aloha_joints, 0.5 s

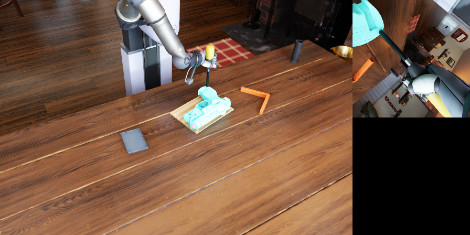R joints 134 12 21 124 -99 52 -74, 380 104 172, 52 83 -21, -85 49 -18, 0, tips 31 50 88, 16 28 67, 5 26 65, -7 22 61. Torso joints 708. Base. Camera 1259 -654 884, -63 39 -67, 52 85 1
[2.342, 0.206, 0.374, 2.164, -1.731, 0.903, -1.286, 0.00, 0.031, 0.050, 0.088, 0.016, 0.028, 0.067, 0.005, 0.026, 0.065, -0.007, 0.022, 0.061, 0.708, 0.000, 0.000, 0.000]

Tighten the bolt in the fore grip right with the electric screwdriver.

[2.429, 0.233, 0.307, 2.145, -1.825, 0.961, -1.162, 0.00, 0.029, 0.061, 0.082, 0.016, 0.037, 0.041, 0.005, 0.035, 0.041, -0.007, 0.036, 0.040, 0.708, 0.000, 0.000, 0.000]
